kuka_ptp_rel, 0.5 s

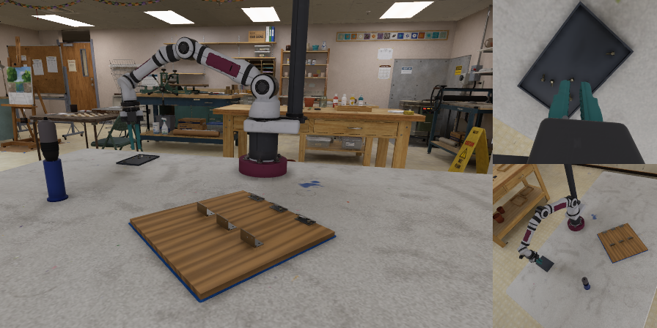R joints 94 60 60 -19 76 -149, -27 -509 55, 5 9 -99, 52 -85 -5, 11. Camera 1015 151 295, -95 -20 -26, -21 98 2

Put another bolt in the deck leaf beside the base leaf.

PTP_REL {A1 2.92, A2 3.62, A3 -3.87, A4 -4.06, A5 -1.41, A6 -4.65}
